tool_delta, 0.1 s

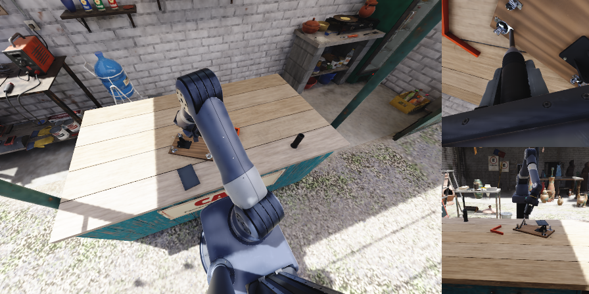R -127 689 582, 22 89 40, -75 41 -52, 32. Base. Camera 1604, 0 82 57, 100 0 0

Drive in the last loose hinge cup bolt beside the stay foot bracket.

R499498496499500500468 B500500500
